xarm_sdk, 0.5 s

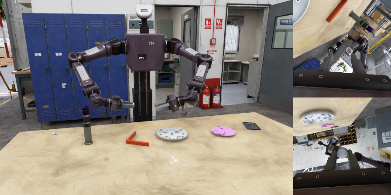R 434 -160 936, -1 98 -18, -99 1 11, 28. L 486 -9 924, -29 -91 -29, 46 -39 80, 47. Base. Camera 1615 -292 1273, -95 18 -24, 19 98 -2
right.set_servo_cartesian([434.0, -159.9, 936.0, 147.5, 78.0, -122.7])
right.set_gripper_position(214)
left.set_servo_cartesian([486.1, -9.1, 924.0, 109.9, 32.2, -6.5])
left.set_gripper_position(359)
base.move(0.0, 0.0, 0.0)

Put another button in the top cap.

right.set_servo_cartesian([441.0, -103.9, 950.9, 90.1, 74.1, -179.9])
right.set_gripper_position(186)
left.set_servo_cartesian([452.8, -62.2, 946.5, 85.1, 15.7, -18.8])
